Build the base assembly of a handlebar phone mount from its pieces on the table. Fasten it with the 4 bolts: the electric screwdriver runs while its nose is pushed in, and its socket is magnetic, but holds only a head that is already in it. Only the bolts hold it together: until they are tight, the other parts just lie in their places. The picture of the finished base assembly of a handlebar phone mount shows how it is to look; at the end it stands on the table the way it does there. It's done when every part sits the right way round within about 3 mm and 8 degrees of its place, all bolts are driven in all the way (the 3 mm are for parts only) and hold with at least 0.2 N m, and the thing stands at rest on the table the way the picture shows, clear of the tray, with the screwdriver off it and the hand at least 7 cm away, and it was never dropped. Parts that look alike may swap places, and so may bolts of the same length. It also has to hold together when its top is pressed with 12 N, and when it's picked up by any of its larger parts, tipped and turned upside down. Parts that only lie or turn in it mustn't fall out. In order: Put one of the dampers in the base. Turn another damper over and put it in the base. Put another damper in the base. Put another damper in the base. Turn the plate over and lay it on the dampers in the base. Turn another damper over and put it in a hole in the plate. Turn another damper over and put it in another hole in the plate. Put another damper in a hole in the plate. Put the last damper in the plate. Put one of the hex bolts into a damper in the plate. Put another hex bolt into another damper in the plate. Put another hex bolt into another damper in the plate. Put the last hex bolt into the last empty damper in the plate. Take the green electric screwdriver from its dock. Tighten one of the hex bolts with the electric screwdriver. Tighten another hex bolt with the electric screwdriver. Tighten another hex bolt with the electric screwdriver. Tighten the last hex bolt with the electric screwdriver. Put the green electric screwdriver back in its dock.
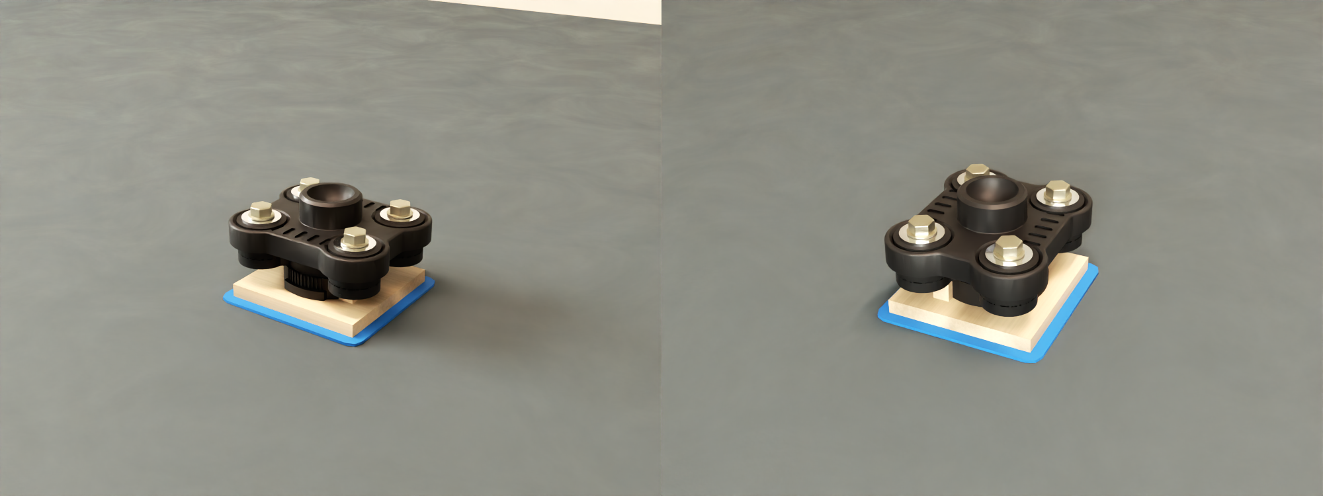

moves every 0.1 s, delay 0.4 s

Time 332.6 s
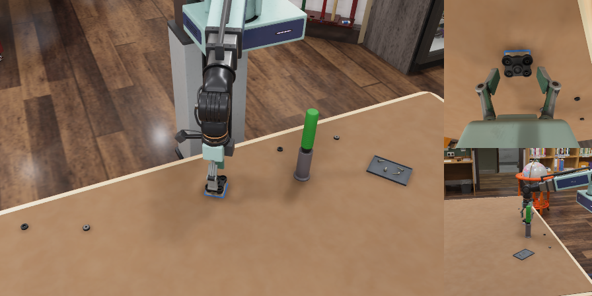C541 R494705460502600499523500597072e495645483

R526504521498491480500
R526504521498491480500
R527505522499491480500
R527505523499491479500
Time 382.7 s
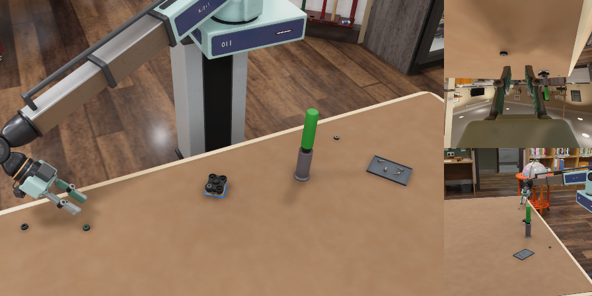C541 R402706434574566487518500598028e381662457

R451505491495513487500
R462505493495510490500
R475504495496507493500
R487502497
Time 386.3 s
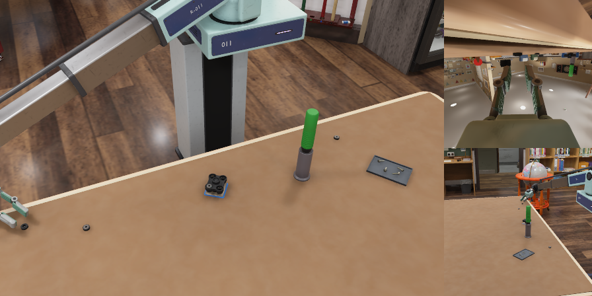C541 R368711428583536457546499589028e341682464

R501507500
R501504500
hold
R500501500500500500483
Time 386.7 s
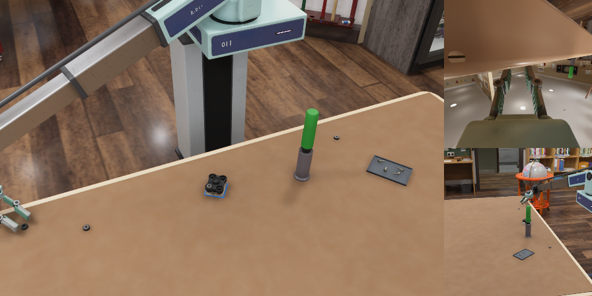C541 R368715428583536457546499589028e341686464

hold
hold
hold
hold
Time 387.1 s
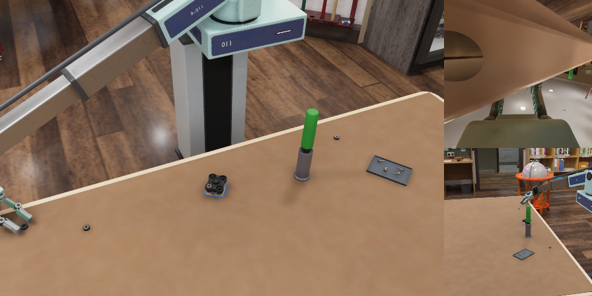C541 R369717428583536457546499589028e341688464

hold
hold
hold
hold
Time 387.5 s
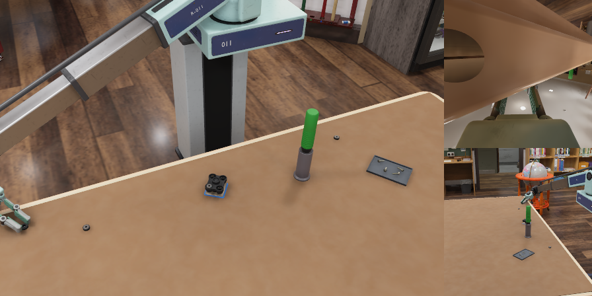C541 R369717428583536457546499589017e341688464

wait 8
R500499500
R500494500
R502487500501500501500
R510479500502499503500
R523478501503498506500
R541483502505496511500
R556491503507494516500
R563497503508493519500
R564500504509493520500
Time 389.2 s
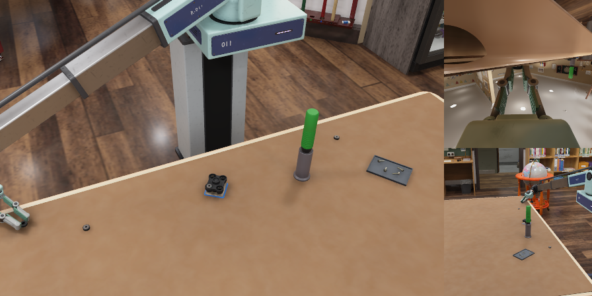C541 R370713428582538458546499589017e342684464

R562500504508493520500
R562499504507493520500
R563499504507493520500
R563499503507493520500
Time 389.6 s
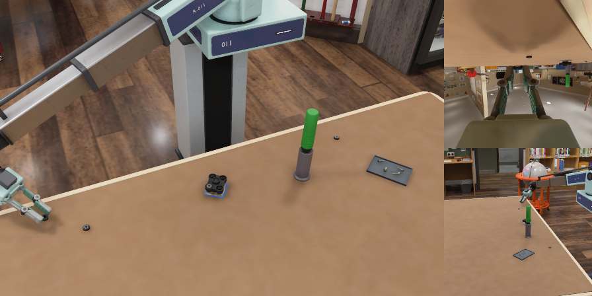C541 R387708429577554466541499591017e361671461

R564499503506493520500
R564499504505493520500
R565500505505493520500
R565500505505493520500
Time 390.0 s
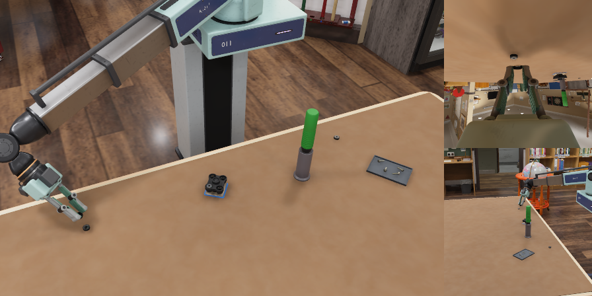C541 R408708430564574478533500595017e389661458

R564500504504493520500
R564500504503493520500
R564501504503493520500
R565502504503493520500
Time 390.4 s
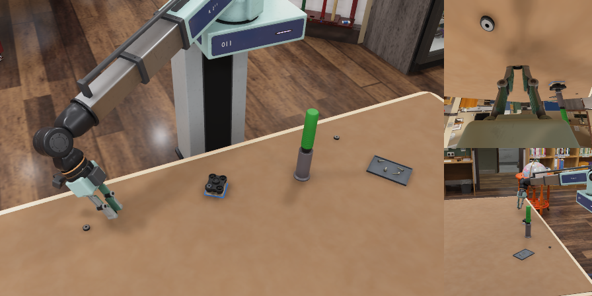C541 R431707431545589489524500597017e420653456

R565502505502493520500
R565501505502493520500
R564502506501493521500
R563503506501494521500
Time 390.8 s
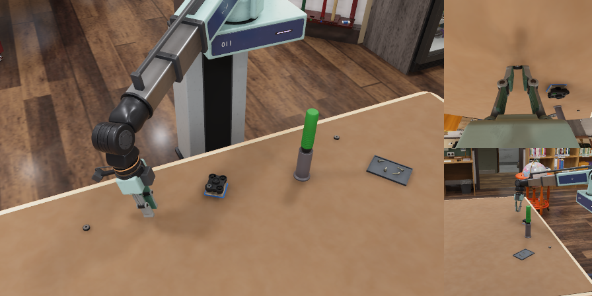C541 R454707432522597496516500599017e451648455

R563504508501493520500
R562504508500493520500
R557506507500494518500
R548509505499495515500
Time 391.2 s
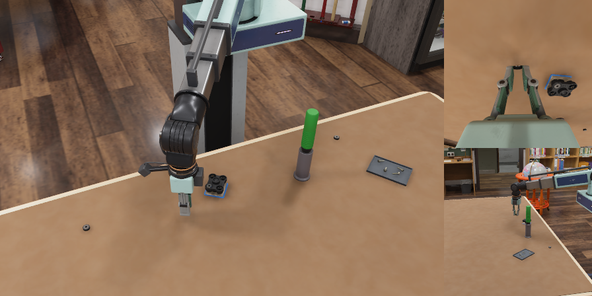C541 R474708434500600500508500600017e483647456

R531514503500497510500
R515516501
R504515500
R501511500
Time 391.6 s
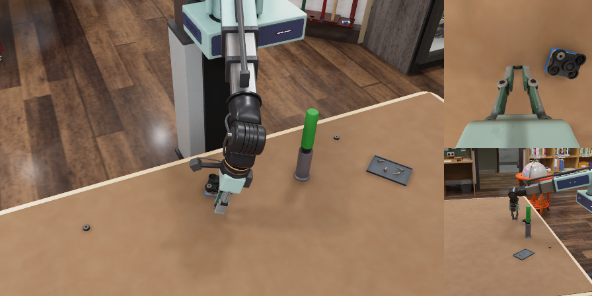C541 R499709436472596499499501600017e513650459

hold
R500502500500500500515
R500502500500500500508
hold
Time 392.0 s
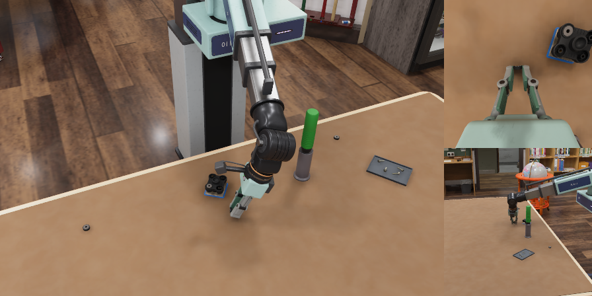C541 R507714437463593498496501600017e524656460

hold
hold
hold
hold
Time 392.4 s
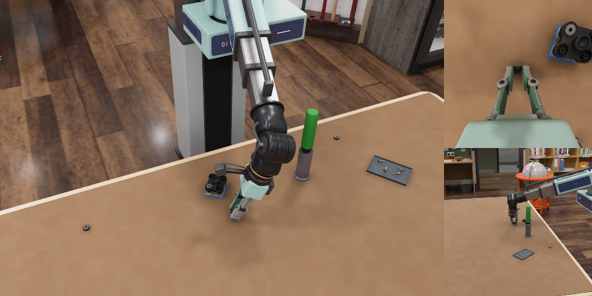C541 R507715437463593498496501600021e524657460

hold
R500502500500500498500
R499501499500500494500
R498499499500500488500
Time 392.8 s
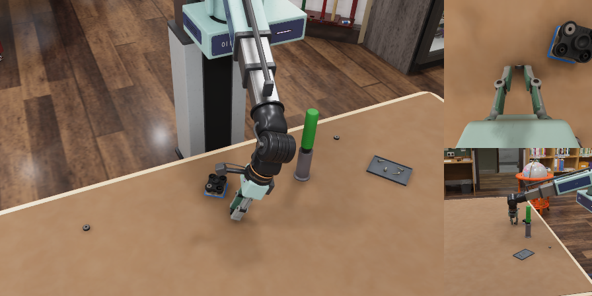C541 R507715437463593498496501600025e524657460

R498498499501500483500
R497497499501500479500
R497496500501500478500
R497496500501500478500
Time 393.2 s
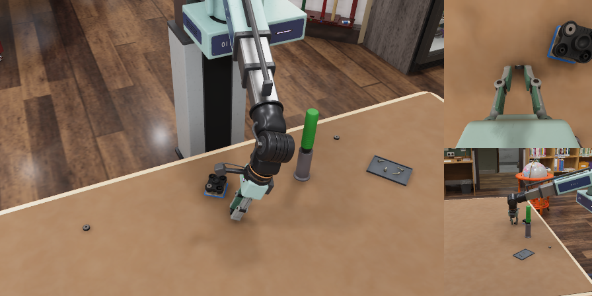C541 R507715437466594498496501600025e523656460

R497497500501500478500
R497497499501500478500
R496498499501500477500
R496498499501500477500
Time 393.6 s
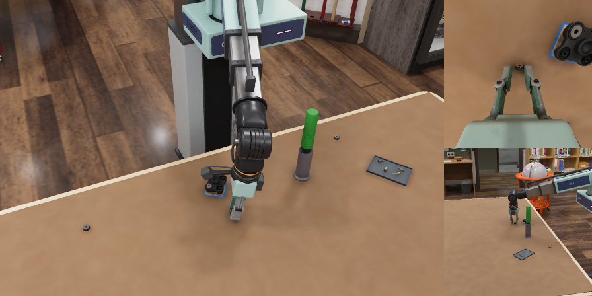C541 R505714437488599499496500600025e512653460

R496499499501500478500
R497500499501500478500
R497500500501500478500
R496501500501500478500
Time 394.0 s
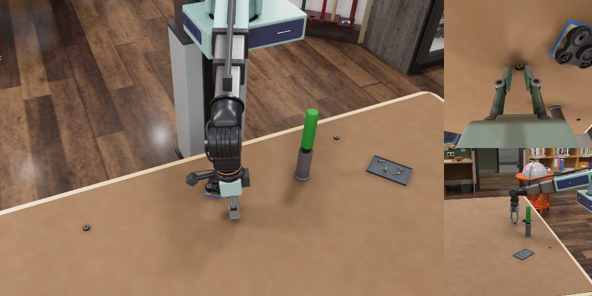C541 R504713437515599501496500600025e498652459

R496501500501500478500
R496501500501500478500
R497501500501500477500
R497501500501500477500
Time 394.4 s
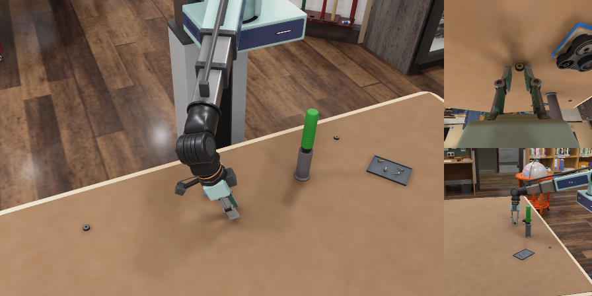C541 R502714437541591502496500600025e484656458

R497501500501500478500
R497501500501500478500
R497502500501500478500
R497502500501500478500
